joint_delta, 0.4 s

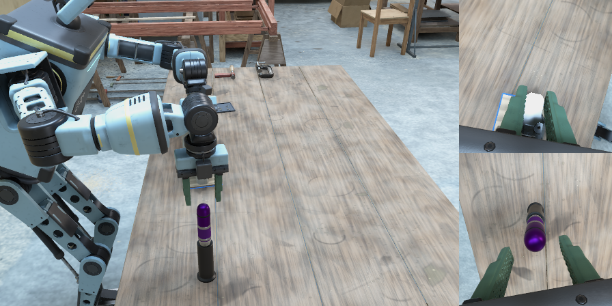R joints 124 71 -93 80 -88 96 -90, 501 -534 241, 0 1 -100, 99 17 0, 58. L joints 102 7 -78 88 -103 71 -1, 490 -132 190, 8 -49 -87, -98 -18 1, 22. Torso joints 422. Base. Camera 533 -1383 831, 3 87 -49, 100 -4 -1

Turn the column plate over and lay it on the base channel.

R500499500499500500500500 L495500496498496496502478 B500500500
